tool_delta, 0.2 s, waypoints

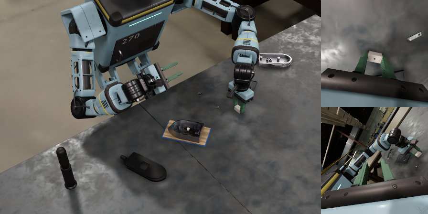R 20 1103 1377, 82 0 58, 41 70 -58, 32. L 296 1386 1440, 0 100 0, -58 0 82, 34. Base. Camera 2164, -3 69 72, 100 4 0

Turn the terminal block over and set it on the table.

R500500500 L501500502500500500494 B500500500
